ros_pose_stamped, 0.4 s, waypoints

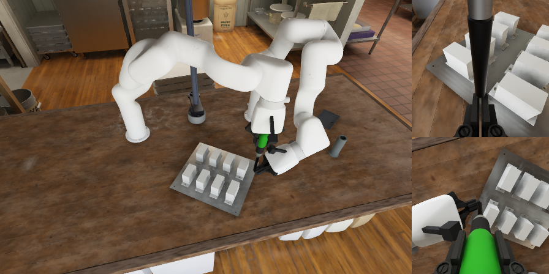R 480 150 1036, 8 -3 -100, -23 -97 1, 34. L 480 174 850, 0 -86 -50, -100 0 0, 2. Camera 989 -172 1624, -68 16 -71, 22 98 0
right_pose: {position: {x: 0.4796, y: 0.1497, z: 1.0364}, orientation: {x: 0.992, y: -0.117, z: 0.039, w: 0.010}}
right_gripper: {position: 0.0337}
left_pose: {position: {x: 0.4796, y: 0.1741, z: 0.8502}, orientation: {x: 0.613, y: -0.612, z: 0.351, w: 0.354}}
left_gripper: {position: 0.0020}

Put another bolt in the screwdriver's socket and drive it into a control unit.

right_pose: {position: {x: 0.4795, y: 0.1500, z: 1.0365}, orientation: {x: 0.992, y: -0.117, z: 0.038, w: 0.008}}
right_gripper: {position: 0.0000}
left_pose: {position: {x: 0.4793, y: 0.1779, z: 0.8501}, orientation: {x: 0.613, y: -0.612, z: 0.352, w: 0.355}}
left_gripper: {position: 0.0170}
